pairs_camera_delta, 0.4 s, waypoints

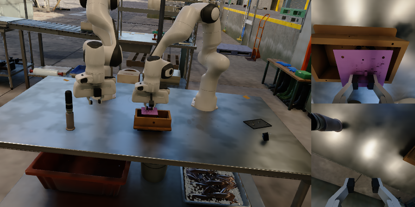R -296 -10 1227, -9 91 40, 89 -11 45, 32. L -34 24 1389, -8 91 40, -99 -4 -11, 17. Camera 1460, 9 -91 -40

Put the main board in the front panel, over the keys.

R: position x=+0 y=+0 z=+0 | L: position x=-5 y=+6 z=+4 rotation rx=-0.1 ry=+0.8 rz=+0.3 grip=-17
